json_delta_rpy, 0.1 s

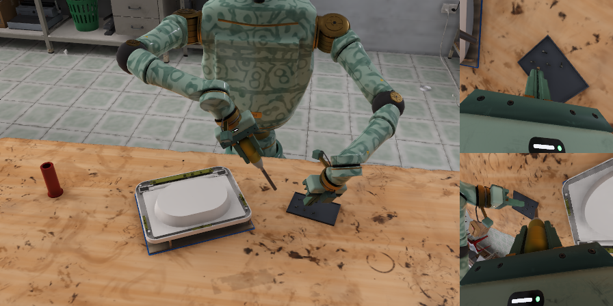R 514 24 210, 0 50 -86, 26 -84 -49, 33. L 510 196 49, -26 -36 -90, -37 89 -25, 2. Base. Camera 1470 75 937, -79 -10 -60, -12 99 0

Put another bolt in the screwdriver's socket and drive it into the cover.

{"right": {"grip": 0.00}, "left": {"position": {"x": -0.3, "y": -6.7, "z": 0.0}, "rotation": {"roll": -1.0, "pitch": 2.4, "yaw": 5.5}, "grip": 0.00}}
